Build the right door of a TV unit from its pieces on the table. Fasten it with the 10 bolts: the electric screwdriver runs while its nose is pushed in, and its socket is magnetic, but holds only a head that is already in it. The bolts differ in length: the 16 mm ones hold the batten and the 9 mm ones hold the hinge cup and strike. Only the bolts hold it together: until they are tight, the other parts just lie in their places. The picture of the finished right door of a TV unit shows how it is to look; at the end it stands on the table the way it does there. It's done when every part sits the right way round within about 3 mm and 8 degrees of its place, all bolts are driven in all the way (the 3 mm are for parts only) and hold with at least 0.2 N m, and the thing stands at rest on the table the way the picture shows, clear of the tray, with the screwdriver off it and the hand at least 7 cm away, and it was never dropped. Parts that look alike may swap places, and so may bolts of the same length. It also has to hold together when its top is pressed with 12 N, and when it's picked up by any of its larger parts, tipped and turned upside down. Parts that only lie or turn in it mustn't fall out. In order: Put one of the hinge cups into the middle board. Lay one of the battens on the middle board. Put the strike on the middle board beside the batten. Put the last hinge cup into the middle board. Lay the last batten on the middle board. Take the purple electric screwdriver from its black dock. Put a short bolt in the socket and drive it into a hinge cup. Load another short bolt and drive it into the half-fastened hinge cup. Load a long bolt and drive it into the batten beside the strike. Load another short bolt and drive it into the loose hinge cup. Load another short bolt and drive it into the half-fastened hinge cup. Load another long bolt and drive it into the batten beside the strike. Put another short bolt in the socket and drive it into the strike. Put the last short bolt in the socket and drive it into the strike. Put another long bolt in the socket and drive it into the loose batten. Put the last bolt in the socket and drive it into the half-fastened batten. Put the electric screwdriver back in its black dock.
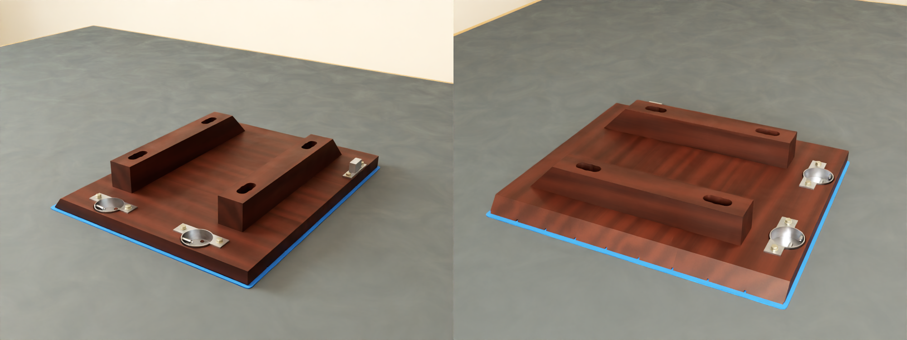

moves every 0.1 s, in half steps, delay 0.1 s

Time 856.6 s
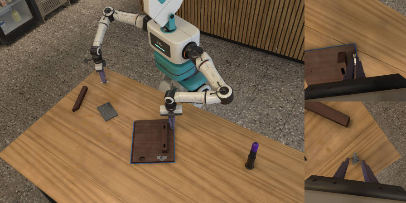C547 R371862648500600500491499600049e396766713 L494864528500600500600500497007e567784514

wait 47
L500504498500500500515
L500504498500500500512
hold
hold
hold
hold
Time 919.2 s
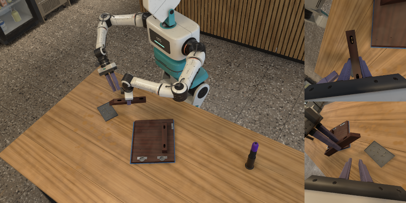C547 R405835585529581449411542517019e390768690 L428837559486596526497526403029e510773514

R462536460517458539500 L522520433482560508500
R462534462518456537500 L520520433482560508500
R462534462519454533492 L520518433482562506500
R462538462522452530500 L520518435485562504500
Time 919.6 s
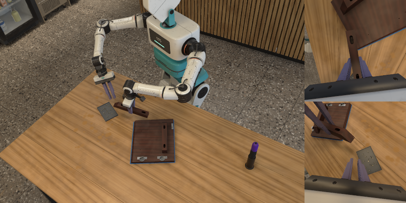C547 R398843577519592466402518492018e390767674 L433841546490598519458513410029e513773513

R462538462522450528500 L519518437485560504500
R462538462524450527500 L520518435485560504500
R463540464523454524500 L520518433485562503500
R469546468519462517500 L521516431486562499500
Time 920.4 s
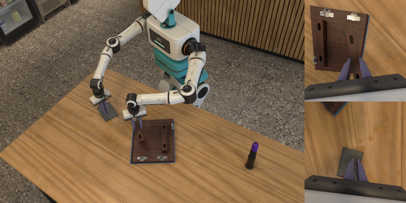C547 R385862563500600499421500439010e410778632 L444850515499600503401499487029e519774511

L503552478496524499500
L500550490
L500536498498502501500
L500516500
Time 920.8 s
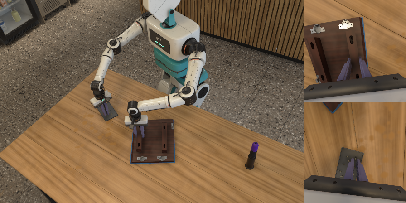C547 R385864563500600499421499439010e410778632 L445860510500600500400500503029e518778512

hold
L500498500
hold
hold
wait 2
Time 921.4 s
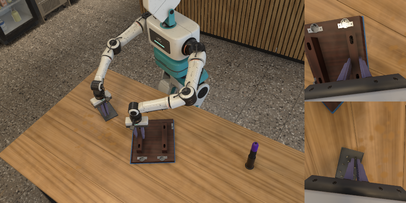C547 R385864563500600499421499439010e409778632 L445862510500600499400500503029e518779512

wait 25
L500500500
L502506499
L504510499502500500500
L502510499
L500508500
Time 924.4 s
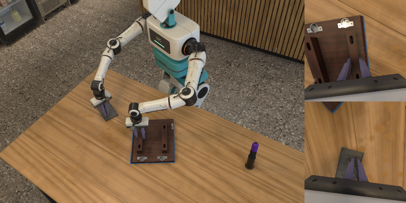C547 R385864563500600499421499439010e409778632 L445863510499600500400499503029e519780512

hold
hold
hold
hold
hold
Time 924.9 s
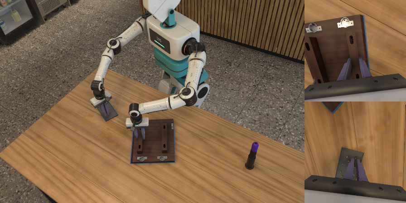C547 R385864563500600499421499439010e409778632 L445864510500600500400500503029e519780512

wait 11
L500500500
L500496500
hold
hold
L500500500
L500502500
L500504500
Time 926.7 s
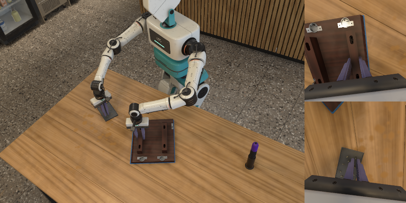C547 R385864563500600499421499439010e409778632 L445863510499600500400499502029e519780512

L500504500
hold
hold
L502502499
hold
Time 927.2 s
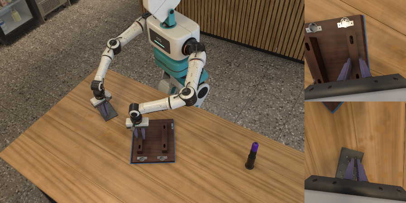C547 R385864563500600499421499439010e409778632 L445864510500600500400500503029e519780512

L502502500
hold
L500502502
L498502501
hold
L496504499
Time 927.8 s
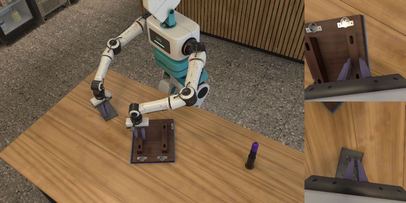C547 R385864563500600499421499439010e409778632 L445864510500600500400500503029e518780512

hold
L497502497
hold
L498504500
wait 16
L498502500
L498498500
L498496500
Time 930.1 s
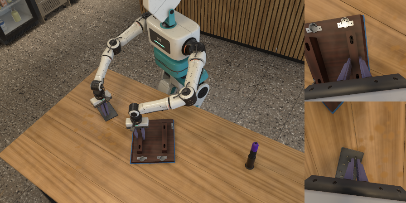C547 R385864563500600499421499439010e409778632 L445864510500600500400500503029e518780512

L498498500
L498500500
L498502500
hold
L499504498
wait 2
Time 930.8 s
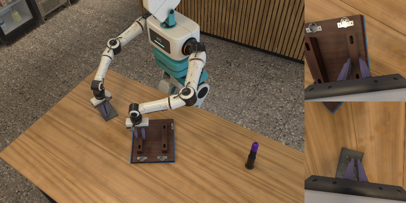C547 R385864563500600499421499439010e409778632 L445864510500600501400500503029e518780512

L500504500
hold
L502504500500500500500
hold
L500502500
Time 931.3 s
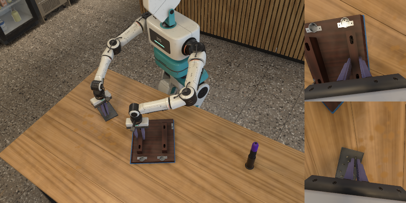C547 R385864563500600499421499439010e409778632 L445864510500600500400500503029e519780512

hold
L498502500
hold
L496504499
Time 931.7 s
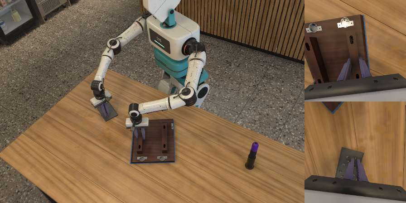C547 R385864563500600499421499439010e409778632 L445864510500600500400500503029e518780512

L499504498
hold
R498502500
hold
hold
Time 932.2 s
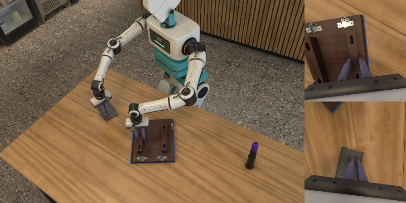C547 R385864563500600499421499439010e409778632 L445864510500600500400500503029e518780512

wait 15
L499500498
L500496498
R500500500
L500498498
L499502498
